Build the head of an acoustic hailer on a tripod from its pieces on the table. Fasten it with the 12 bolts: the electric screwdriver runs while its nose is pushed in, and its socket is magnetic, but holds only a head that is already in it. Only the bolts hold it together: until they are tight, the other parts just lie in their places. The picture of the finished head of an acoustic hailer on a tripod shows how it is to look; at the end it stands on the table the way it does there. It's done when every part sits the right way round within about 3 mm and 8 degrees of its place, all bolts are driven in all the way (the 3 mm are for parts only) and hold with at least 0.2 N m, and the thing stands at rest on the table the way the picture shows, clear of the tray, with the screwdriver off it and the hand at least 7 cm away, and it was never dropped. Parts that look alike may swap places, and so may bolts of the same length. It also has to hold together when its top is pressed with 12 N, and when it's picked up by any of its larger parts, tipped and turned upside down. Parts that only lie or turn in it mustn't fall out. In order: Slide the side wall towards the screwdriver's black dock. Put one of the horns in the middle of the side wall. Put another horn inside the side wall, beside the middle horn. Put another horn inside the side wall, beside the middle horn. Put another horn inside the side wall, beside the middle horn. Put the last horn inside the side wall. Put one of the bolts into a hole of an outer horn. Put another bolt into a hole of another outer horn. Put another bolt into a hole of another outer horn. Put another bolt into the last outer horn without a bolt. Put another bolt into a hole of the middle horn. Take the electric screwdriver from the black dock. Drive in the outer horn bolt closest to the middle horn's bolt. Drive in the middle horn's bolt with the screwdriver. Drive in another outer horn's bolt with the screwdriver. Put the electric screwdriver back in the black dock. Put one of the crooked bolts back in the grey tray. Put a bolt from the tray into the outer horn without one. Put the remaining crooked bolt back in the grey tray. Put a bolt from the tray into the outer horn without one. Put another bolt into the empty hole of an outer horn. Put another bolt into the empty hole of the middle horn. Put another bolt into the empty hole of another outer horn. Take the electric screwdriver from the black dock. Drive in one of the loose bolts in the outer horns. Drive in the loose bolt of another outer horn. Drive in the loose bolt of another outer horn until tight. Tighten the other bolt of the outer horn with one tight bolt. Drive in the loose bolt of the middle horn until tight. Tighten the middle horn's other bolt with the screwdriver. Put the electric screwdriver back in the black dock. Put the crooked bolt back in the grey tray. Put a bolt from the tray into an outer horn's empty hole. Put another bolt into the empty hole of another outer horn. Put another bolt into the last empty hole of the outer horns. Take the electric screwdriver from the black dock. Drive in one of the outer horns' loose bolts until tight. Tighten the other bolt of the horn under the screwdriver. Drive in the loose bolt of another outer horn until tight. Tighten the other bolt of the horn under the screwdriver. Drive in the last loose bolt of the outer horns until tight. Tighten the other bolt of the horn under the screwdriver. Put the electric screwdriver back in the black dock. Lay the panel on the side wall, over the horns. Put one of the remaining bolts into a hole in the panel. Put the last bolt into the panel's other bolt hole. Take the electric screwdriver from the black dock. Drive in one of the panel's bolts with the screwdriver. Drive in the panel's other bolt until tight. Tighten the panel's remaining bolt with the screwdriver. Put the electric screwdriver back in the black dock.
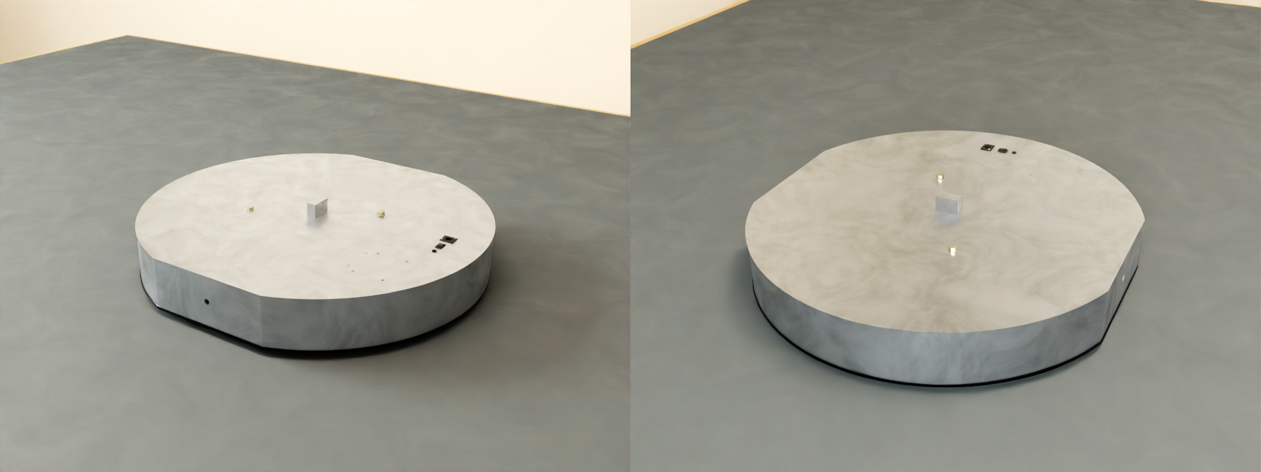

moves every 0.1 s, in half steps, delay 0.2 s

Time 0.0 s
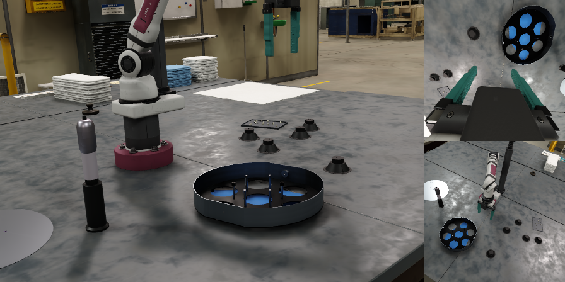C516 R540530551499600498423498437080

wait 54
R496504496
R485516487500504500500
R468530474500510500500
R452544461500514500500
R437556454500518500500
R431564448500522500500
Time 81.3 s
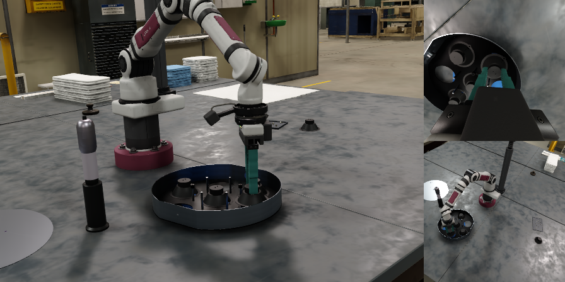C516 R514596492500600498504498400030

R500504500
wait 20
R498502502
R498504504
hold
R500502500
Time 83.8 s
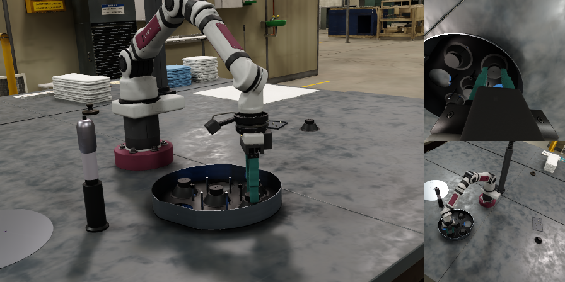C516 R514599492501600498504498400030

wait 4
R500500500
R500502500
hold
hold
hold
R500502500
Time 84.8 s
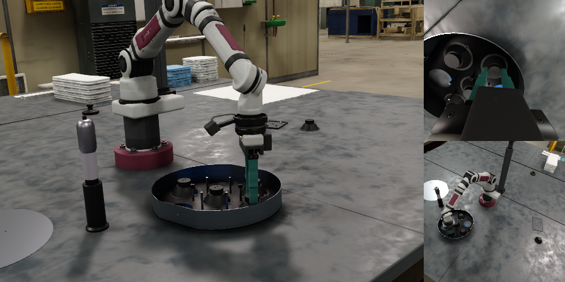C516 R514600493501600498504498400030

hold
hold
hold
hold
hold
hold
hold
R500504500500500500515
R500504500500500500512
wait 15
R500486502
R500466502500498500500
R507454522
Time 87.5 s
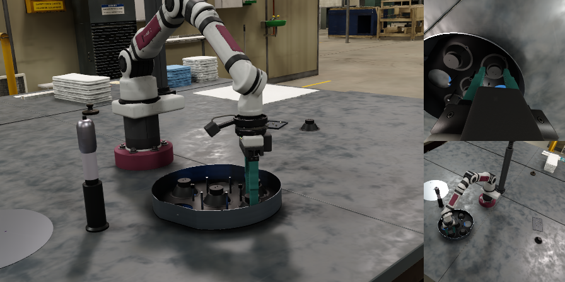C516 R514600493501600498504498400042

R517450551502496498500
R527458579502494498500
R534468594502494498500
R536482604502494498500
R536492608504494498500
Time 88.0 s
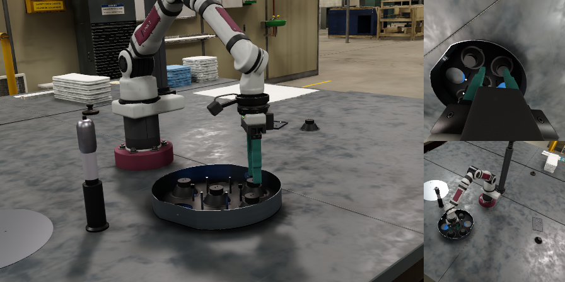C516 R518589504502600497508497400042

R536498608504494498500
R538498608504492496500
R540496608504492496500
R540496606504494496505
R538496606504494496500
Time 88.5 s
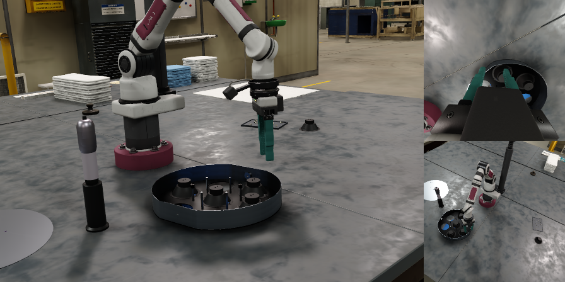C516 R528587531505600498514497401042

R536496606504492496503
R536496606504492496500
R538494606504492496500
R536494608504492496500
R536496608504492496500
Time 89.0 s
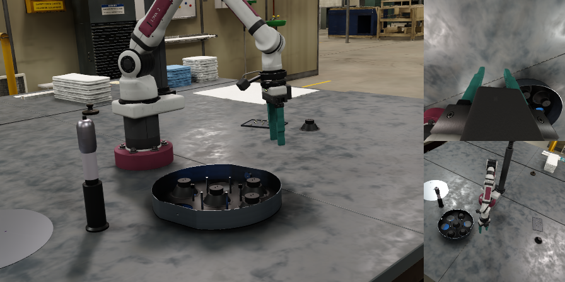C516 R537586557508600499520498402045

R534496608506492496500
R534496604506492496503
R536496604504492496500
R538498606504492496504
R538498608504492496500
